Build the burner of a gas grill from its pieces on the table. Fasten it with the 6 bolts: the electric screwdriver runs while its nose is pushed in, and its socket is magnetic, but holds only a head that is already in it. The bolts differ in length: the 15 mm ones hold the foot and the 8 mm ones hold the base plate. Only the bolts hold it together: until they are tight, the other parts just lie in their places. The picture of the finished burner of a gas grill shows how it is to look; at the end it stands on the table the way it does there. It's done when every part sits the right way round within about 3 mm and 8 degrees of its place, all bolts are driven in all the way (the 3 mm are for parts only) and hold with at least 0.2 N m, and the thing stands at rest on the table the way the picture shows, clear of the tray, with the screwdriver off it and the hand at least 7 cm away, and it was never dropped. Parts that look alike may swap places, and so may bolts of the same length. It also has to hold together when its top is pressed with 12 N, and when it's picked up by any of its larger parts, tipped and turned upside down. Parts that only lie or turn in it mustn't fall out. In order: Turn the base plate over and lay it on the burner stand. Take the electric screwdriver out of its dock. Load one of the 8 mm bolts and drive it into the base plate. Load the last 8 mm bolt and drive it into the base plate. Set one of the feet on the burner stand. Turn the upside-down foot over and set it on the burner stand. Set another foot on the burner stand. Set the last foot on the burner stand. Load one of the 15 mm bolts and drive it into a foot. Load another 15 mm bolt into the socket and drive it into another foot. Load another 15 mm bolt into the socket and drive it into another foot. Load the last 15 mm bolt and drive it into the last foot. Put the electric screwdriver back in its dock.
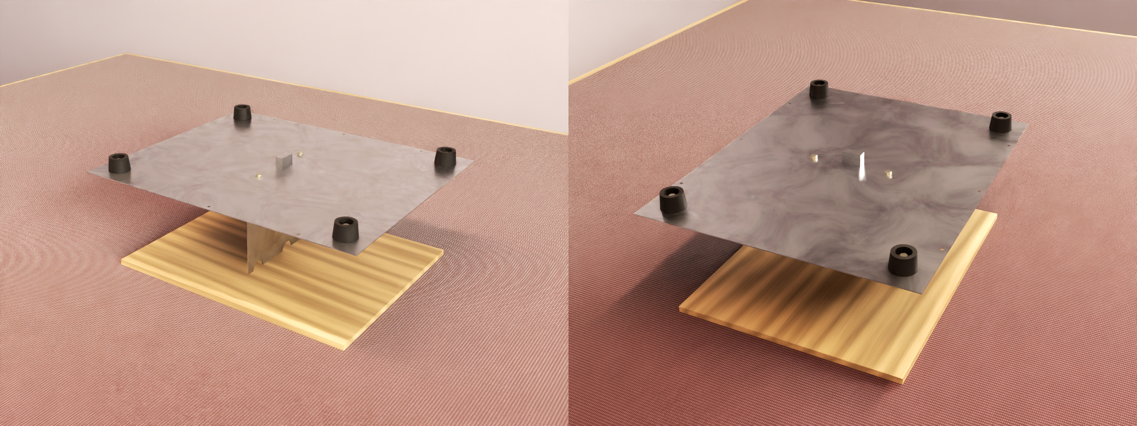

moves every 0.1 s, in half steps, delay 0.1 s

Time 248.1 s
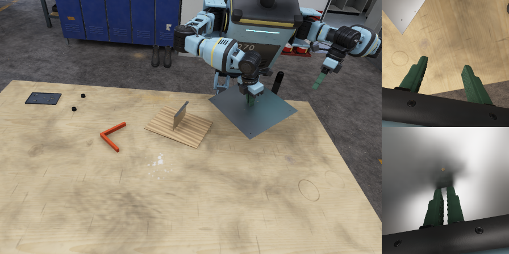C541 R583661483524596511550497414008e506610520 L649635487479597486549523584056e721604538

R437498510491480518500 L530498503512466488500
R429504512494480513500 L529502505514466489500
R421502511494478508500 L528498502512466488500
R418506513495476506500 L530498503512466488500
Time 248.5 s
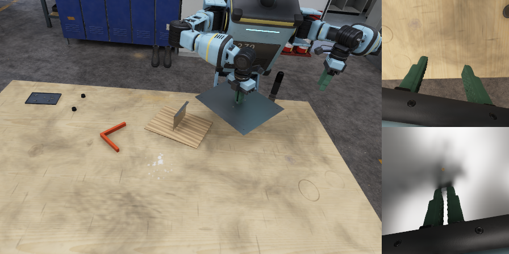C541 R566661485510599507565499424008e497606525 L656635488491599492523510597056e721601538

R415506514496474505500 L529498505512466488500
R416508512496474505500 L529498505511466492500
R414508512496476505500 L527500504510464494500
R416508512496476505500 L524502505507464495500e506492505
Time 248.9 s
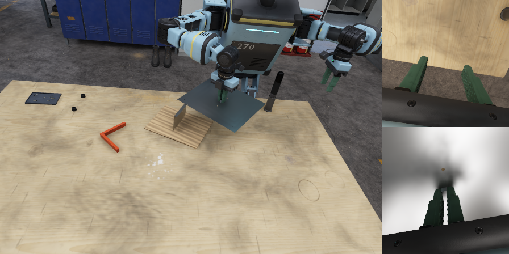C541 R550663487506600505578499437008e488607531 L662635488498600498501502600056e720600538

R414506512496476505500e450500547 L522502506504464497500
R414506512496476505500 L521500508501462498500e512498512
R416500508494480504500 L519496507500462500500
R417520515498484504500 L521512508502462501500
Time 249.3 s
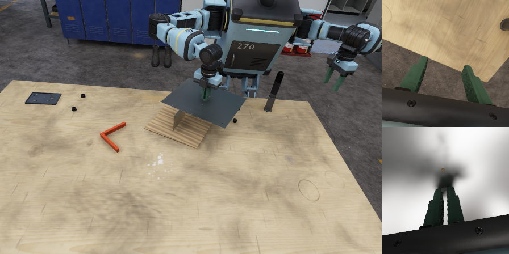C541 R532665489502600501588499453008e477607542 L666634490500600500473500596056e722598540

R419520512498488504500 L519506507500462500500
R424520510499492502500 L519500507498462499500
R433528510 L519500507500462500500
R449532509499500502500 L519502507500462500500
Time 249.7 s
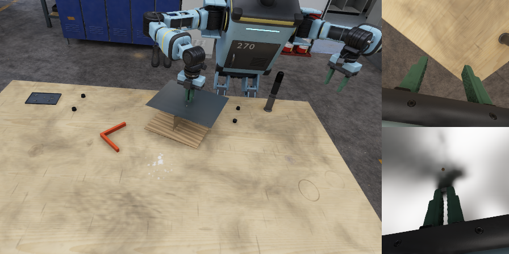C541 R513671492500600500592500460008e468610554 L671636491500600500444500583056e726599543

R467530504 L521504508500462500500
R485526504 L520504510500464500500
R495518502 L520502510500464500500e513494515
R497510501 L519502507500462500500
